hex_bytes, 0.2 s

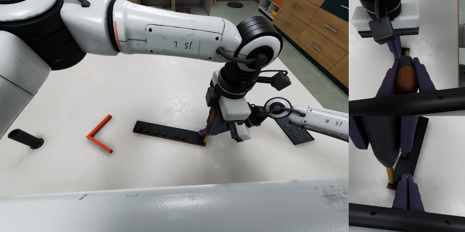R 118 488 244, -71 70 3, 4 0 100, 2. L 121 367 208, 0 100 1, 5 1 -100, 32. Base. Camera 520, 0 83 56, 100 0 0

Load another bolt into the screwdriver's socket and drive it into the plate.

800800800800800800FFF800800800800800800D3C800800800
